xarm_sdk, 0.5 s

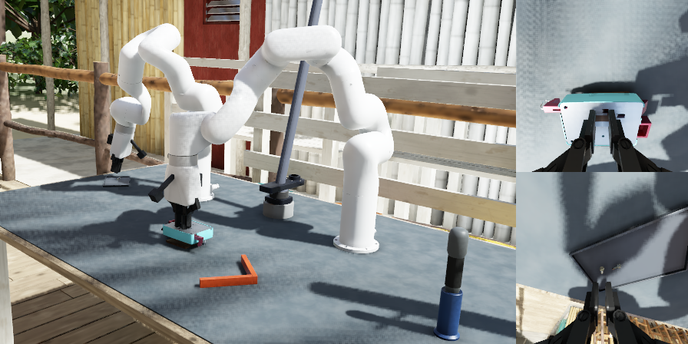R 124 -735 54, 12 -23 -97, 88 48 0, 9. L 409 0 77, 0 0 -100, 3 -100 0, 17. Camera 1287 1016 518, -74 -64 -22, -66 75 4
right.set_servo_cartesian([124.0, -734.9, 54.4, -179.8, 14.9, 118.8])
right.set_gripper_position(86)
left.set_servo_cartesian([409.2, 0.0, 76.8, -179.9, 0.1, 2.0])
left.set_gripper_position(164)

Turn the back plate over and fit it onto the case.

right.set_servo_cartesian([124.0, -734.7, 54.2, -179.9, 15.0, 118.8])
right.set_gripper_position(91)
left.set_servo_cartesian([409.2, -0.4, 77.0, -180.0, 0.1, 2.0])
left.set_gripper_position(1)
